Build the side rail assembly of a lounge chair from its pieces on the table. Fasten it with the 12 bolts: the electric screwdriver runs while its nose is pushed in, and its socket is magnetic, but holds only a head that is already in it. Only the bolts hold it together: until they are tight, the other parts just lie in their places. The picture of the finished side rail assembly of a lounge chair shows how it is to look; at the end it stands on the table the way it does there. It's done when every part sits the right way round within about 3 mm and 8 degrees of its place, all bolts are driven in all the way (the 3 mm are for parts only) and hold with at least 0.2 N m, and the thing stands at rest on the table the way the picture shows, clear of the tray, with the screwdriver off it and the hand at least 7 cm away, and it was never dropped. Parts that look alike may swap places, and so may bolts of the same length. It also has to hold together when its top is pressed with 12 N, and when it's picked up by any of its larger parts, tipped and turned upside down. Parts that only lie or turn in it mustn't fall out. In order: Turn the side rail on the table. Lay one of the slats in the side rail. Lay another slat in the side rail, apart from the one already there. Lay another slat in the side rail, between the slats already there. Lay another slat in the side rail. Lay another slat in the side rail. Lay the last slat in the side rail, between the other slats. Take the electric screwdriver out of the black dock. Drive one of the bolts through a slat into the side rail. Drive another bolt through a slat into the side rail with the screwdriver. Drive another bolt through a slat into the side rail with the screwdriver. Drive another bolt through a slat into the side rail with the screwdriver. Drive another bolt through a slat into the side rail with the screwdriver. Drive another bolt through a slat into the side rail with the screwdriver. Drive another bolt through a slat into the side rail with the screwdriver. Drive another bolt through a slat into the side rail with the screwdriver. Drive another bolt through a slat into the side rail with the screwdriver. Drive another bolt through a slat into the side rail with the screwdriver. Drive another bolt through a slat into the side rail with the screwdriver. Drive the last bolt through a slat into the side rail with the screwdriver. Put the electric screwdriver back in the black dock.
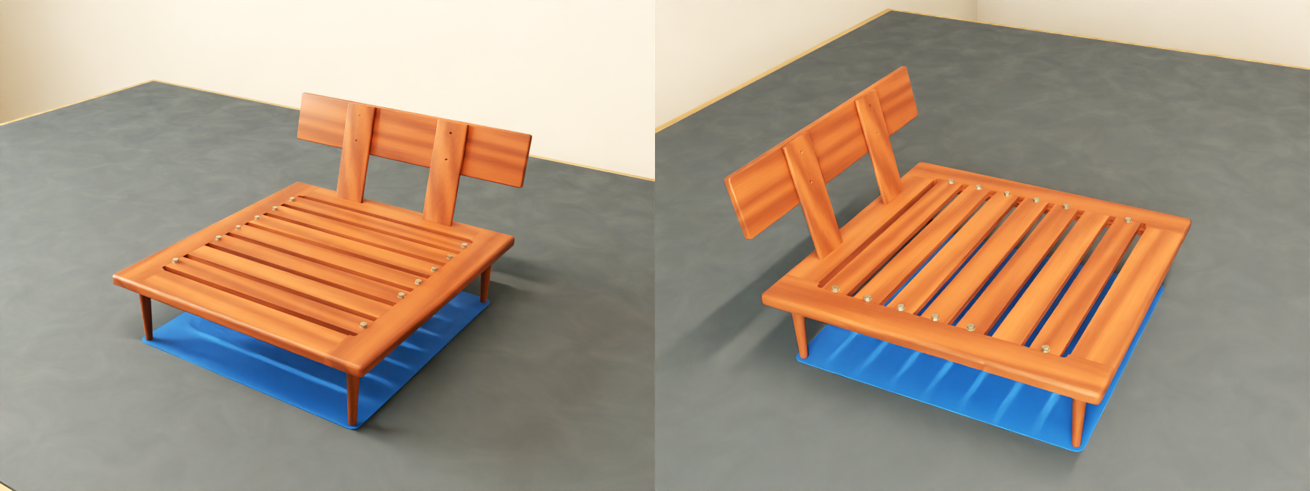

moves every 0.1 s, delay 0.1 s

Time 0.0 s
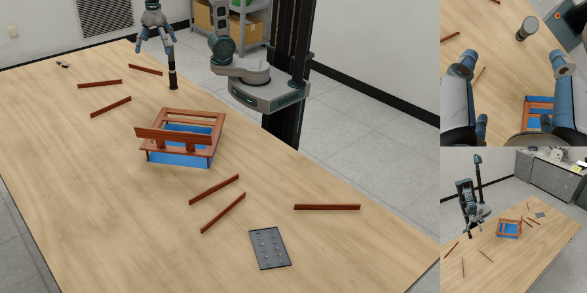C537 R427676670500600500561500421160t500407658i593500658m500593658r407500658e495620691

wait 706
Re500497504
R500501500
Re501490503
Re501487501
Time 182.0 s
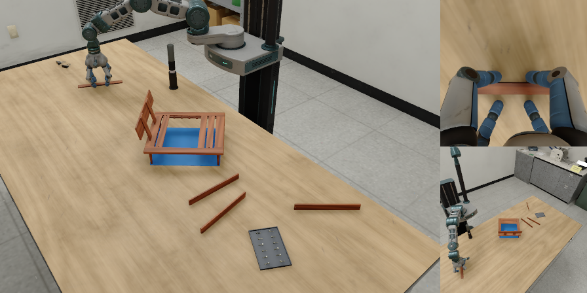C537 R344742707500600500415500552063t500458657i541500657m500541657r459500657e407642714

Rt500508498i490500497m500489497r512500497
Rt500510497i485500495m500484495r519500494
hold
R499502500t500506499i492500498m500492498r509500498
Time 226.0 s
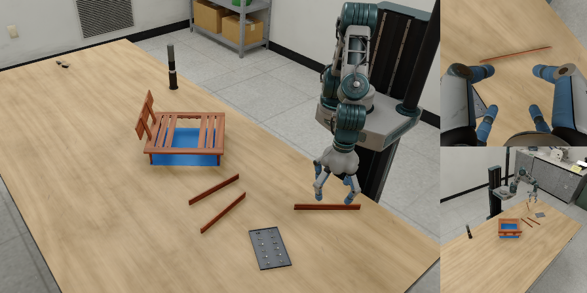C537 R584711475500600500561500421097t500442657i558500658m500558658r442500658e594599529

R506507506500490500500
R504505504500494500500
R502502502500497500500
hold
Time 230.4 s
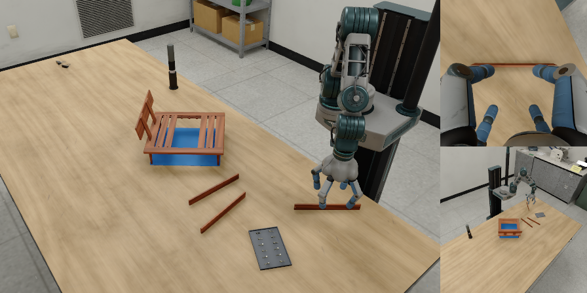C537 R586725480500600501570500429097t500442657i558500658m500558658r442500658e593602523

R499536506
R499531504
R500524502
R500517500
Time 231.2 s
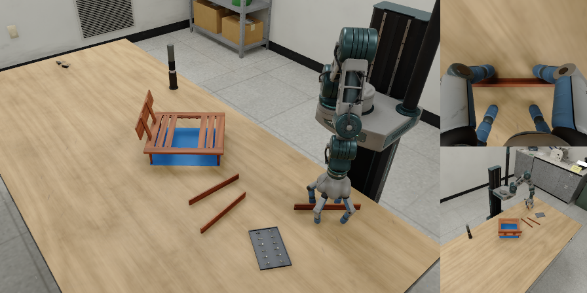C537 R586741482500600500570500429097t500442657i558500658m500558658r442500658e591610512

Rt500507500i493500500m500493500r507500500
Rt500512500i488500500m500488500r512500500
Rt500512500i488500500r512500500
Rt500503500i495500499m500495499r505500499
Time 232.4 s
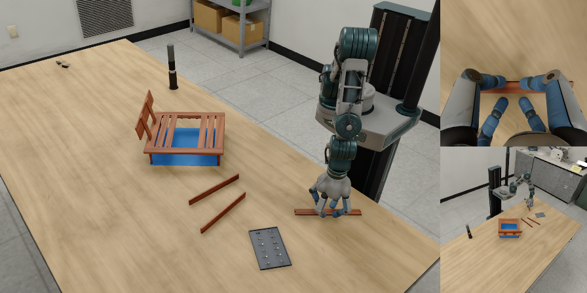C537 R586741482500600500570500429040t500468655i528500654m500527654r472500654e591610512

hold
hold
hold
hold
R500501500t500496500i505500500m500504500r495500500
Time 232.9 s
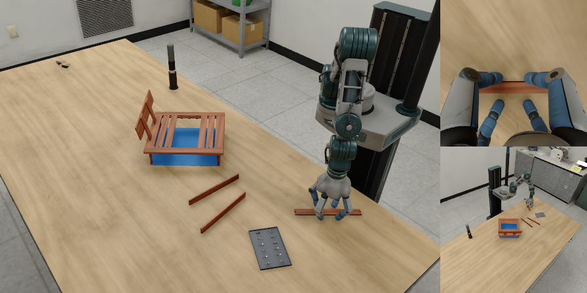C537 R586741482500600500570500429060t500461657i539500657m500539657r461500657e591610512

hold
R500502500
R500502500
R500502500m500501500
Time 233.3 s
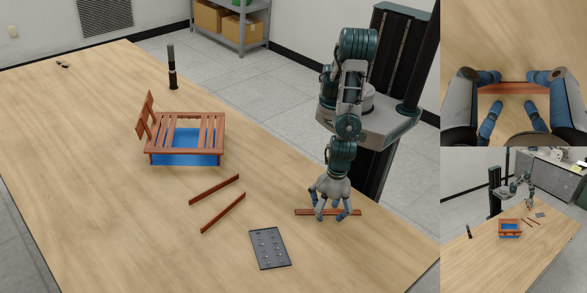C537 R586742482500600500570500429067t500457657i544500657m500543657r457500657e591611511

R500502500
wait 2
Rt500504500i496500500m500496500r504500500
hold
Rt500512500i489500500m500489500r511500500
Rt500503499i497500499m500495499r503500499
Rt500507498i491500497m500488497r509500497
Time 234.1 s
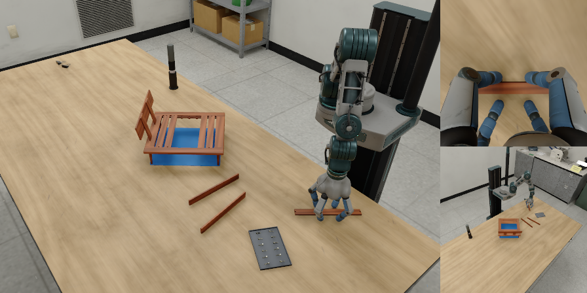C537 R586742481500600500570500429062t500460657i539500657m500541658r461500657e591611511

Rt500510497i485500495m500482495r515500495
R499501501i485500496m500483495r515500496
hold
R500501500t500505499i493500499m500493498r507500499
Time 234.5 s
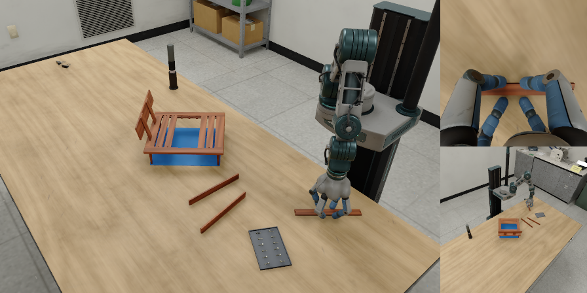C537 R586742482500600500570500429032t500472655i524500653m500523653r476500653e590611511

R500501500t500504499i494500499
hold
R500502500
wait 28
R499497500
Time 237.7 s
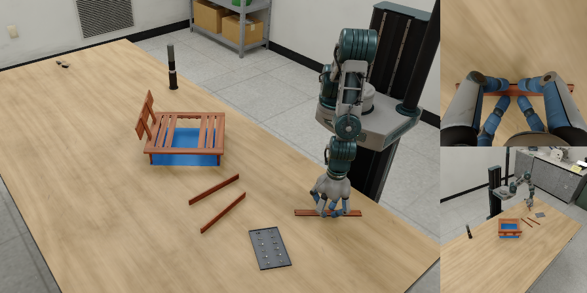C537 R586742482500600500571500429028t500476654i524500654m500523653r478500654e590611511

R498489500500501500500
R489481500500504500500
R476477499499507501500m500495498
R462479500499511501500r504500498
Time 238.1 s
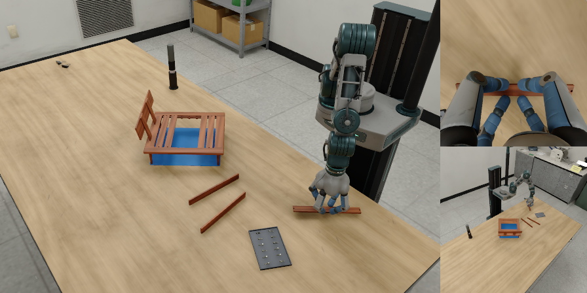C537 R581735481500600500567500426028t500476654i523500654m500523654r478500654e589607517

R451482502498514502500
R447486505498516502500
R447489507498516502500
R448490509498516502500
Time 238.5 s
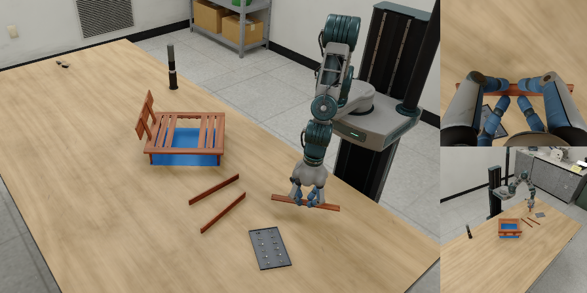C537 R560729483497600497549499413028t500476654i523500654m500523654r478500654e579606524

R449490511498516503500
R449490513498516503500
R449490516498515502500
R448490520498515502500
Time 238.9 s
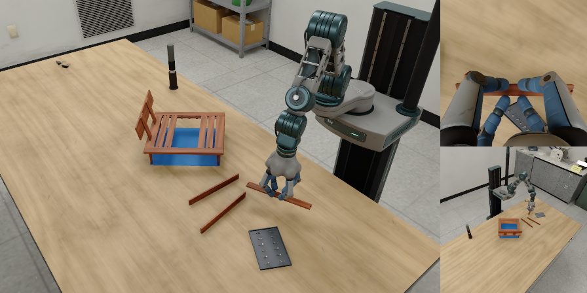C537 R541725488493600496530498405028t500476654i523500654m500523654r478500654e573606529

R448489525498515503500
R449489528498515503500
R451490529498515502500
R452490529498515502500
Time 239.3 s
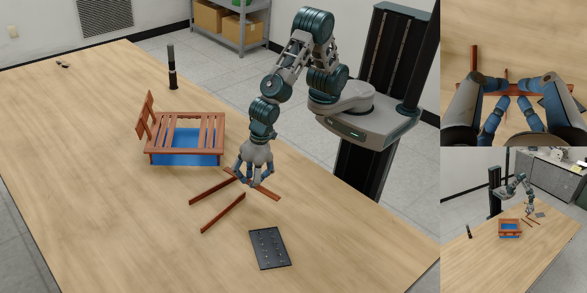C537 R517720500489599495506496400028t500476654i523500654m500523654r478500654e563606539

R452489530498515502500
R453489532498514502500
R455489534498514502500
R458491536498514503500
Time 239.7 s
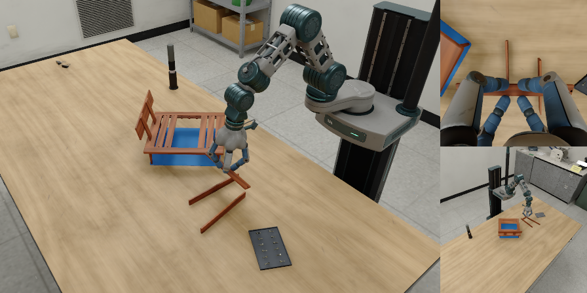C537 R500716511486599495488493401028t500476654i523500654m500522654r478500654e557607545

R459493538499514503500
R461494540499514502500
R464495542498514502500
R467496545498514502500
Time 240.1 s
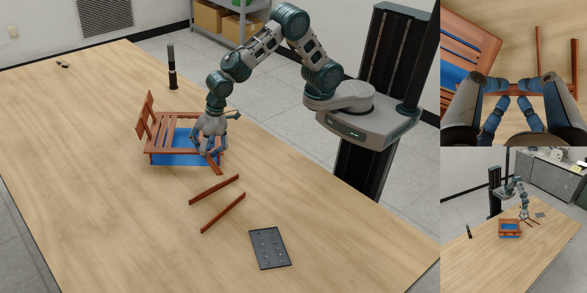C537 R481713530482598496466490407028t500476654i523500654m500522654r478500654e549609555

R468496548498514503500
R468498549498514502500
R468499548498513502500
R471502549499513502500
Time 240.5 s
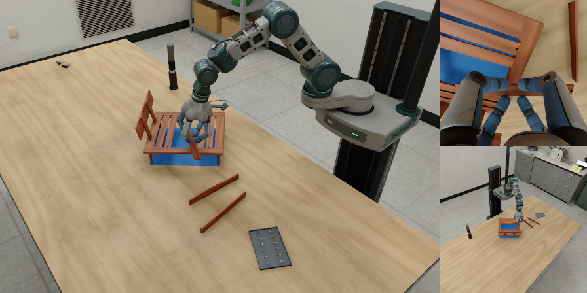C537 R469712548479598497450486414028t500476654i523500654m500522654r478500654e544611563

R475504549499513502500
R480507546499512502500
R484509541499510502500
R487510532499508502500
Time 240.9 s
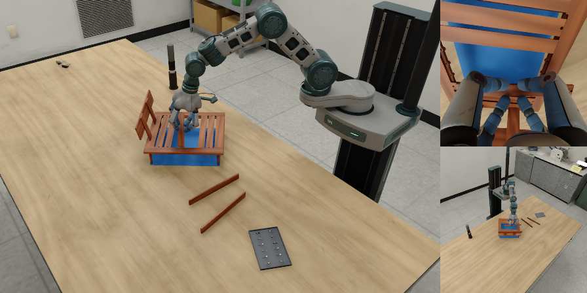C537 R458715570476597500435484426028t500476654i523500654m500522654r478500654e537616574

R490510523499506502500
R494511514499504501500
R497511506
R500508501
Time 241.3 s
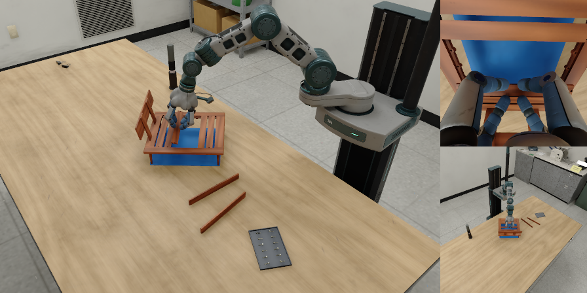C537 R456719576475597500431482430028t500476654i523500654m500522654r478500654e534618578

R500503500
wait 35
R501500500
R503501500499500499500
R504503501498500498500
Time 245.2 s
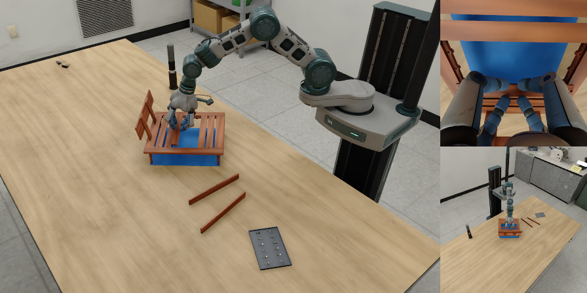C537 R456720576475597500431482430028t500476654i523500654m500522654r478500654e533619578

R502504501
R500504501498500499500
R500503500498500500500
hold
